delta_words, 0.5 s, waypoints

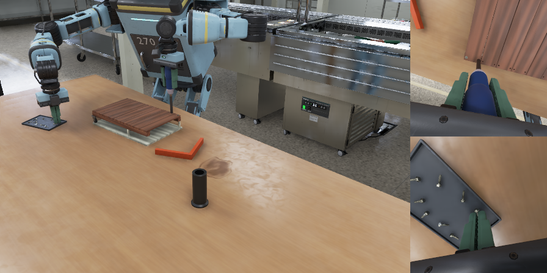R -599 604 1382, 0 100 0, 83 0 56, 2. L -133 441 1341, 1 100 0, -80 1 60, 34. Base. Camera 619, 0 44 90, 100 0 0

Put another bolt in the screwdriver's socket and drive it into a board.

R right 1 up 20 near 1 open 1 L left 1 down 6 tipleft 1 close 14 B500500500
